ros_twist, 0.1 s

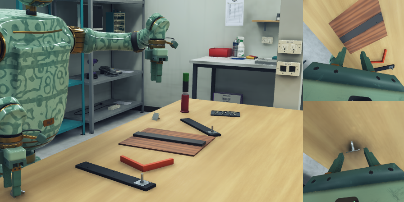R 327 -367 27, 0 -1 -100, 89 -45 0, 62. L 437 312 254, -1 -1 -100, 74 -67 0, 44. Base. Camera 1165 -1198 502, -43 88 -20, 89 45 2

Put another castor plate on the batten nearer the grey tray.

right_twist: {linear: {x: 0.000, y: 0.000, z: 0.000}, angular: {x: 0.00, y: 0.00, z: 0.00}}
right_gripper: {position: 0.062}
left_twist: {linear: {x: 0.000, y: 0.000, z: 0.000}, angular: {x: 0.00, y: 0.00, z: 0.00}}
left_gripper: {position: 0.044}
cmd_vel: {linear: {x: 0.000, y: 0.000}, angular: {z: 0.00}}
